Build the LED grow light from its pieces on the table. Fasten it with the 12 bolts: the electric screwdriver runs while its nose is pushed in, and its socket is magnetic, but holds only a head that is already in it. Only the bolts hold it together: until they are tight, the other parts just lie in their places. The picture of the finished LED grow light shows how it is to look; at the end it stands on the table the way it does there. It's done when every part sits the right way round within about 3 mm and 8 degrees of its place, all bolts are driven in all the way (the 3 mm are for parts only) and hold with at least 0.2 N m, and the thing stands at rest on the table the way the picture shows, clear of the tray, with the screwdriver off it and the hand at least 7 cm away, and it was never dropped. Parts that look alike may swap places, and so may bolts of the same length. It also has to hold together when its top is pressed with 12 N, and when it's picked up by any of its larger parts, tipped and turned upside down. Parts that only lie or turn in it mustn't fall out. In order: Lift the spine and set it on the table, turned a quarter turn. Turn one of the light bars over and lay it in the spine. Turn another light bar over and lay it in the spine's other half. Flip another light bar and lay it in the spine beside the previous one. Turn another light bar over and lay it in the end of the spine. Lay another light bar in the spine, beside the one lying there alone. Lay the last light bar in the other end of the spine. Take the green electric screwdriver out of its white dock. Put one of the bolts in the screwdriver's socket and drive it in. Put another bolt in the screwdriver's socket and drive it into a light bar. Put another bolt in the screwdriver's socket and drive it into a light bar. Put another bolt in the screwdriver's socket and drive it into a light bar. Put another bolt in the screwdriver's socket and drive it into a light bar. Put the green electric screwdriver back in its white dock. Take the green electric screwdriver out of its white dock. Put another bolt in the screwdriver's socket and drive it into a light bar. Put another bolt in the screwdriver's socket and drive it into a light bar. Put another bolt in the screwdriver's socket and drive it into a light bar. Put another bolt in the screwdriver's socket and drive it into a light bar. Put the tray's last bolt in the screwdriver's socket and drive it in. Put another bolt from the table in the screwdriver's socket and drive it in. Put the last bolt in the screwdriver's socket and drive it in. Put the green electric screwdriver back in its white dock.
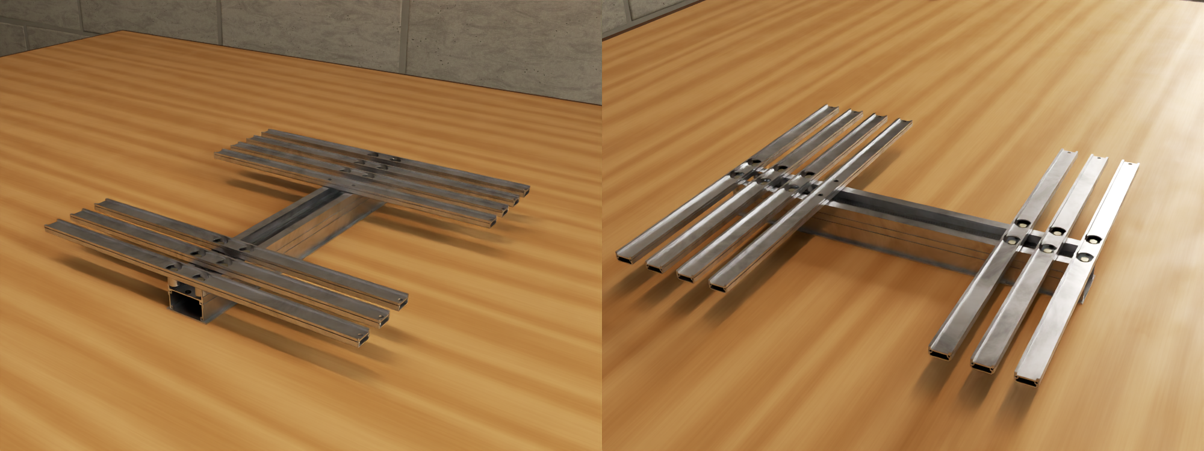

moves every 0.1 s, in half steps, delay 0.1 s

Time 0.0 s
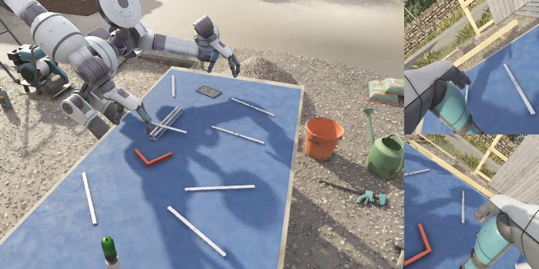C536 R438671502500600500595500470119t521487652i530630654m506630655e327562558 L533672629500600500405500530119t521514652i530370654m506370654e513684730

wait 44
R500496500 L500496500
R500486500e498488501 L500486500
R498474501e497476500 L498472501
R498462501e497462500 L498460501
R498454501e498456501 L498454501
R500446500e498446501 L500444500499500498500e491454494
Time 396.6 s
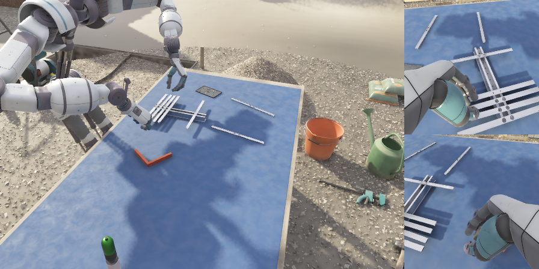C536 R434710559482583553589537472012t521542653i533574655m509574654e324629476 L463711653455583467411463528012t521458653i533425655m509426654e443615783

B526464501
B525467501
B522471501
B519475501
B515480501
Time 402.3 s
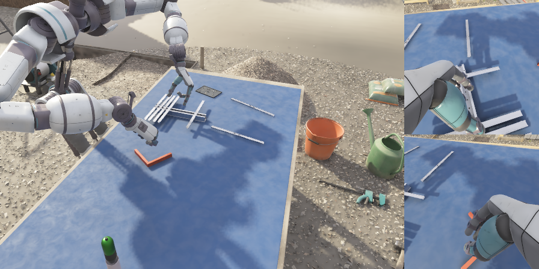C536 R443711533482583553589537473012t521542653i533574655m509574654e333629452 L472711627455583467411463527077t521508654i524374654m508447600e450615759

Li496493497
Li498498499m501499495
hold
hold
hold
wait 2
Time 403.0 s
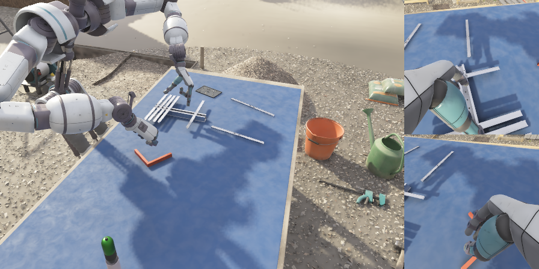C536 R443710533482583553589537473012t521542653i533574655m509574654e333629452 L472711627455583467411463527086t521514652i522370653m509445593e450615759

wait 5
L501500498t500494502i500508502
L507502495501496498500t500491502i500512502
L517504488504492498500t500489501i500513501
L532506477507484498500t500489500i500511500
L548508467511478496500i500510500
L563514456517470496500i500510499e565508429
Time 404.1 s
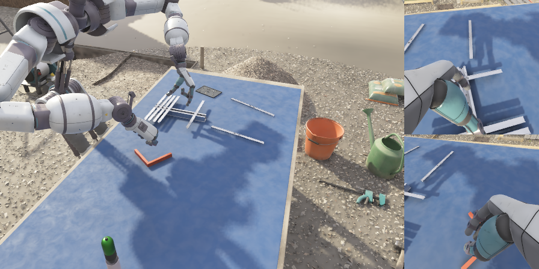C536 R443710533482583553589537473012t521542653i533574655m509574654e333629452 L477711624458584466409463519062t522499656i522388655m509445593e456616754

L576516446519464493500t500498498i500510493
L582516439522460492500t500495500i501510488
L585514435523458491500t500492500i502509484e576508384
L587514437523458491500t500491498i502508488
L587514437522458490500t501490491i502508493e566506370
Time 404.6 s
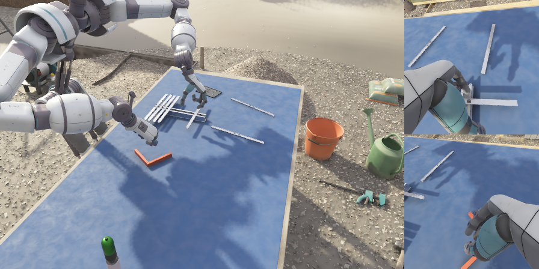C536 R443710533482583553589537473012t521542653i533574655m509574654e333628452 L500715609475592470407468479042t522489653i524408637m509445593e474618728

L585520438523458491500t502489484i502509498
L588514435523458491500t502490483i501505500e554510360
L588514435523460491500t501491489i501505500
L585516435523460491500t500491495i500504500e535514352
L585518435523458491500t500491499
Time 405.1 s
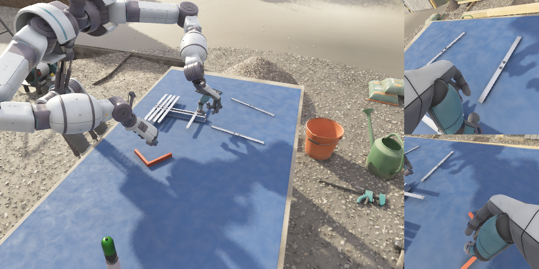C536 R443711533482583553589537473012t521542653i533574655m509574654e333629452 L520720596488597480418479446022t524474634i526417635m509445593e486622694

L588516435523458491500e514518343
L589518437523460491500t500498500
L585514438522462490500t500498500
L569516448518466491500
L556510458515472492500t500499499i500503499m500500499e481522380
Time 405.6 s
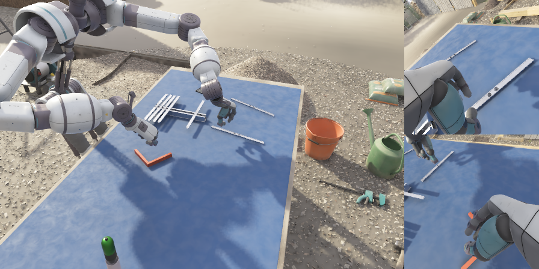C536 R443711533481583553589537473012t521542653i533574655m509574654e333629452 L541724581498600497441496419013t524466634i526419635m509445593e486629657

L540506474511482493500t500496498i501506498m500501496
L524504484507490495500t500494497i501507497
L512502495t500500501i500497501m500500502
Li499495502m500500503
hold
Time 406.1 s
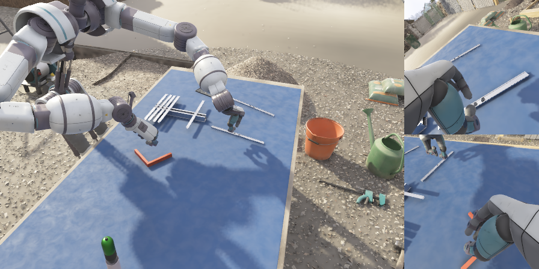C536 R443710533482583553589537473012t521542653i533574655m509574654e333629452 L549725576501600503452503413009t524463633i526421635m509446592e483631644

Lt500501500m500500501
hold
hold
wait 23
L502502501
L503506503
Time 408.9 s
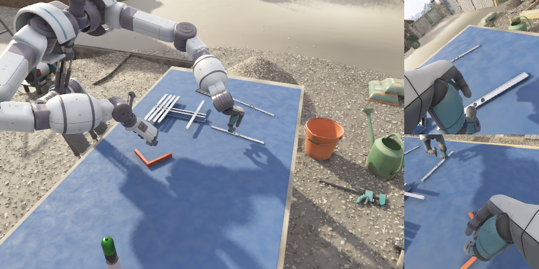C536 R443710533482583553589537473012t521542653i533574655m509574654e333629452 L549726576502600503451503413011t524464633i526420635m509446593e483631644

L508512506
L513524513501498498500
L517534517
L517540517
L517538514
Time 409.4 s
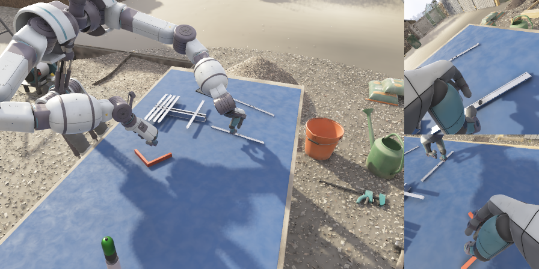C536 R443711533482583553589537473012t521542653i533574655m509574654e333629452 L553733579502600503452504412011t524464633i526420635m509446593e482635643

L514532509
L506528505e495512488
L502522501
L502516501
L500512500
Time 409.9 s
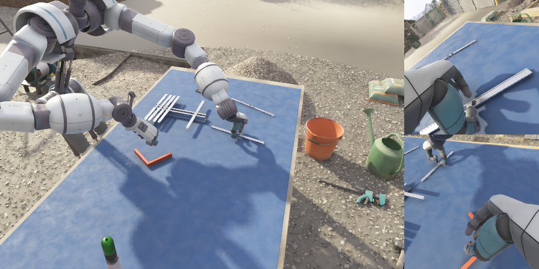C536 R443711533482583553589537473012t521542653i533574655m509574654e333629452 L554739580502600504452504412011t524464633i526420635m509446593e481639641

hold
L500502500
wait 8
L500502500
hold
L500504500
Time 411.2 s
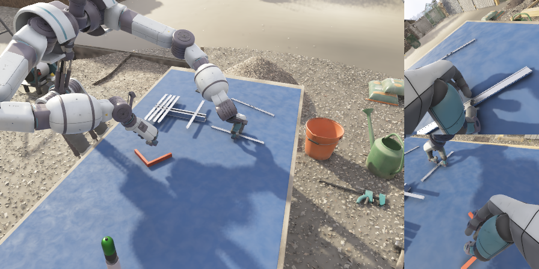C536 R443711533482583553589537473012t521542653i533574655m509574654e333629452 L554740580502600503452504412011t524464633i526420635m509446593e480640641

hold
L498504499
L500500500
hold
L500500500
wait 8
L500498500
Lt500497500i500503500
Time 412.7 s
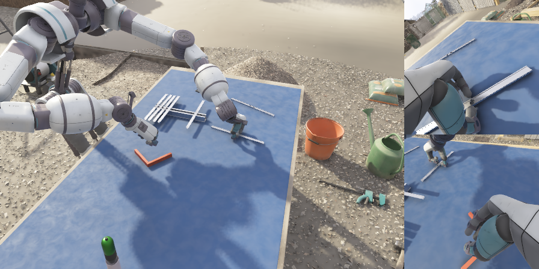C536 R443710533482583553589537473012t521542653i533574655m509574654e333629452 L554740580502600503452504412011t524464633i526419635m509446593e480640641

Lt500495500i501505500
Li501505500
Li501505500
Lt500498500i500505500
Li500505500
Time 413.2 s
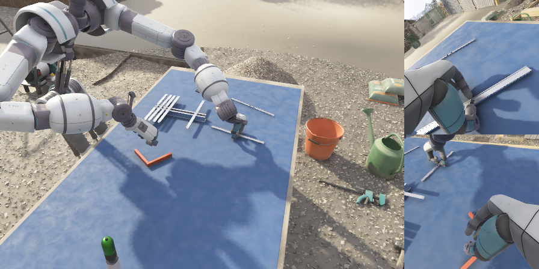C536 R443710533482583553589537473012t521542653i533574655m509574654e333629452 L554740580502600503452504412003t524459633i527426635m509446593e480640641

Lt500502500i500501500
Lt500500499i500501499m500500499
Lt501497498i501503498m500500496
hold
Lt501495499i501505498m500500496
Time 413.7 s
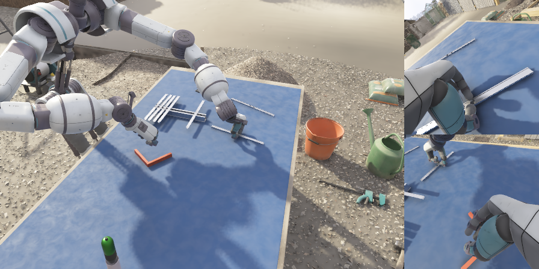C536 R443711533482583553589537473012t521542653i533574655m509574654e333629452 L554740580502600503452504412001t524459632i527429635m509446589e480640641

Lm500500496
Lm500500496
Lm500500496
Lm500500496
Lm500500496
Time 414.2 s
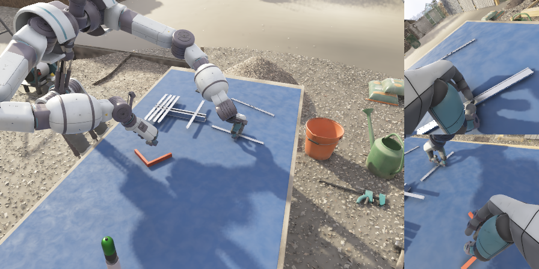C536 R443710533482583553589537473012t521542653i533574655m509574654e333629452 L554739580502600503452504412001t524459633i527429635m509446584e480640641

Lm500500496
Lm500499497
hold
Lm500499499
hold
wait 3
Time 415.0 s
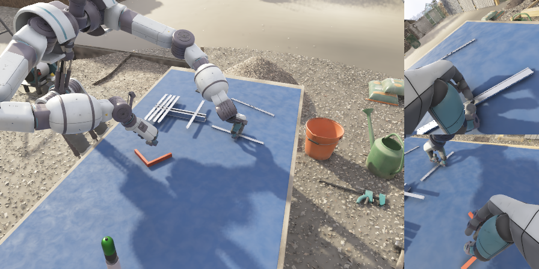C536 R443710533482583553589537473012t521542653i533574655m509574654e333629452 L554739580502600503452504412002t524459633i527429635m509444579e480640641

L500500500
L500498500
L500496500
L500492500
L500486500
L502476501t500495498
L502464501
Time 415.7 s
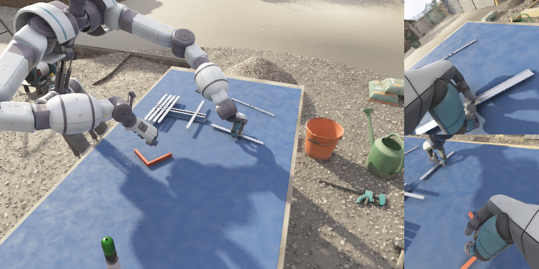C536 R443710533482583553589537473012t521542653i533574655m509574654e333629452 L554737580502600503452504412002t524459633i527429635m509444579e481638642

L499452502
L496444505500502503500
L493436512500510503500e521452544
L489430525499518502500
L482430540499528502500
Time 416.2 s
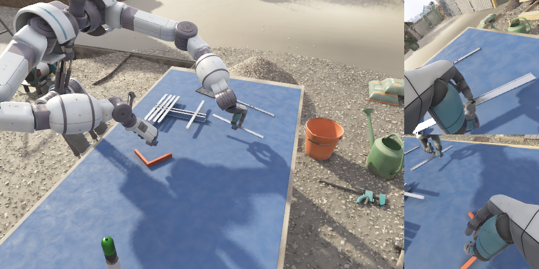C536 R443711533482583553589537473012t521542653i533574655m509574654e333629452 L552720583502600503445504417002t524459633i527429635m509444578e486628652

L476430553500536503500e520434613
L472430565500544503500
L467430571500548503500
L466432576500552503500e494432641
L466430576499552504500
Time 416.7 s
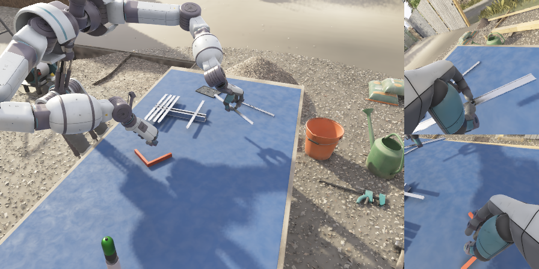C536 R443710533482583553589537473012t521542653i533574655m509574654e333629452 L545703600503600503416504445001t524459633i527429635m509444578e488611684

L466430576499552504500
L466432576499552504500e464446640
L467430574497552503500
L467428574497552503500
L464432574499552504500e440462632
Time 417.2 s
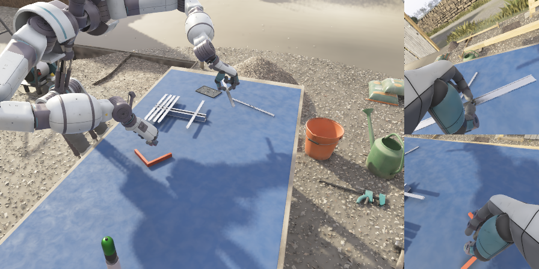C536 R443711533482583553589537473012t521542653i533574655m509574654e333628452 L536685618502600501401502488001t524459633i527429635m509444578e479598718

L466430576500552503500
L467428574500552503500
L468426575497552503500
L468430575497552503500e412486609
L468436572497550503500
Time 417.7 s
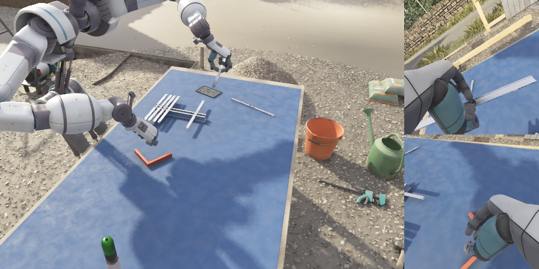C536 R443710533482583553589537473012t521542653i533574655m509574654e333629452 L528667637502600501405501532001t524459633i527429635m509444578e460593748

L474442559499542502500t501495498i500504499
L480462549500532503500
L489470532500522503500
L493480518499514504500i501504498
L496492507499508502500
